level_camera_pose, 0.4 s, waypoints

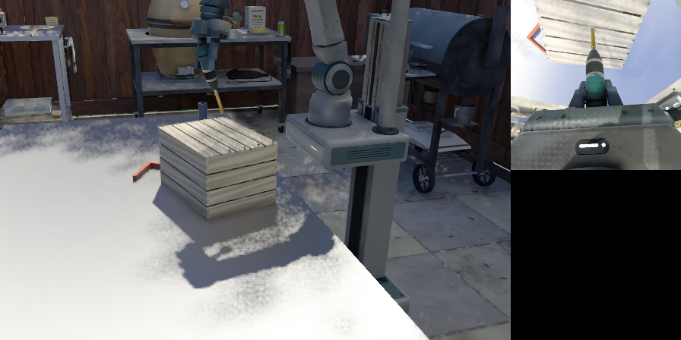R -134 260 1416, -14 97 -21, 74 -4 -67, 34. Base. Camera 662, 1 37 93, 100 -2 0
R467565604486597479574496433034 B500500500

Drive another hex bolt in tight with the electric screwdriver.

R495563597466594498539512409000
